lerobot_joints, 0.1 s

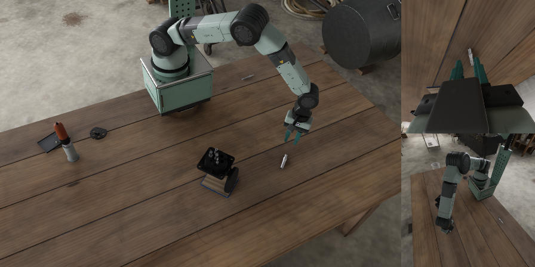R joints -30 57 10 82 -20 43 -80, 471 287 108, 5 -7 -100, 77 63 -1, 26. Camera 1028 -410 1113, -57 29 -77, 44 90 2
{"j1.pos": -29.8, "j2.pos": 57.1, "j3.pos": 9.8, "j4.pos": 82.1, "j5.pos": -19.5, "j6.pos": 42.7, "j7.pos": -79.7, "grip.pos": 28}

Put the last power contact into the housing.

{"j1.pos": -31.2, "j2.pos": 60.6, "j3.pos": 8.4, "j4.pos": 80.9, "j5.pos": -21.0, "j6.pos": 39.9, "j7.pos": -78.3, "grip.pos": 28}
